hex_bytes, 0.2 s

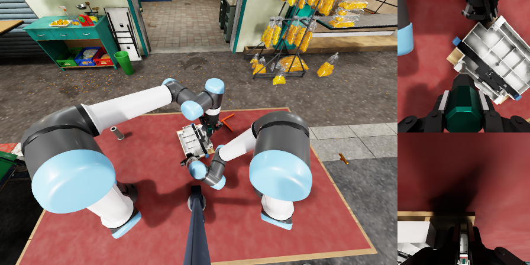R -64 820 345, -21 81 54, -93 1 -37, 8. L 63 612 440, 0 100 -2, -90 1 44, 33. Camera 852, 0 83 56, 100 0 0

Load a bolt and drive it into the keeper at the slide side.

800800800800800800E4D8008027D2800800800FF3
